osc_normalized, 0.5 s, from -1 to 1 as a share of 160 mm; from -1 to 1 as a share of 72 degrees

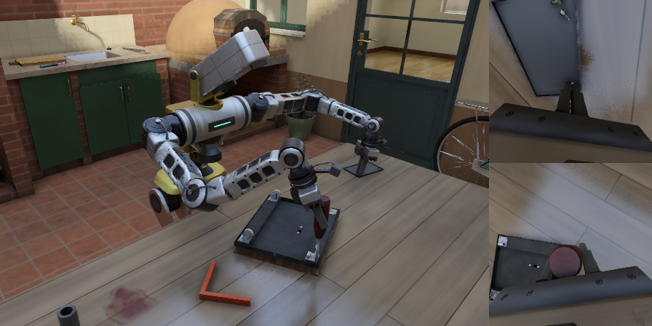R 604 -73 179, 31 31 -90, 71 -71 0, 35. L 355 549 17, -9 -14 -99, 85 -52 0, 4. Base. Camera 1088 -810 748, -66 62 -43, 68 73 1

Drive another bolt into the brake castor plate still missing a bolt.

[0.000, -0.001, -0.007, 0.000, 0.000, 0.000, 0.55, -0.001, 0.000, -0.007, 0.099, -0.059, 0.000, 0.98, 0.000, 0.000, 0.000]
